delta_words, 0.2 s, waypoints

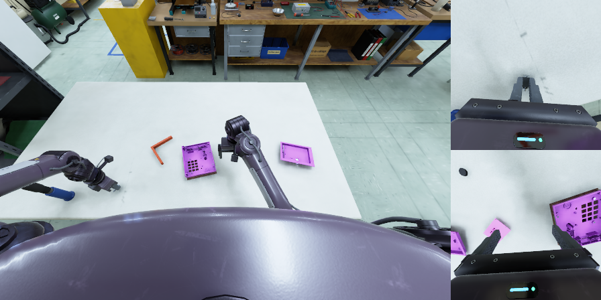R 41 614 321, 0 100 0, -100 0 0, 110. L -533 726 210, 0 100 0, 89 0 -46, 13. Base. Head 0 60. Camera 755, 0 87 50, 100 0 0

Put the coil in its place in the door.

R right 0 L right 2 up 20 away 1 tipaway 0 close 12 E500500
